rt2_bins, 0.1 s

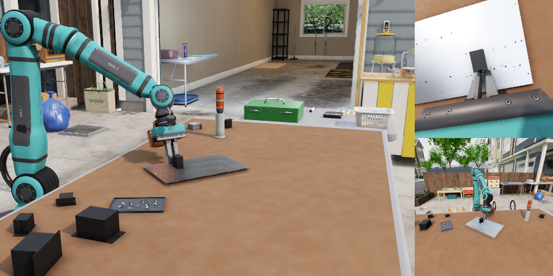R 624 7 23, 25 -26 -93, -71 -70 0, 10. Camera 1116 -1372 475, -25 94 -25, 97 26 0

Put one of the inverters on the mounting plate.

0 126 130 135 128 128 128 232
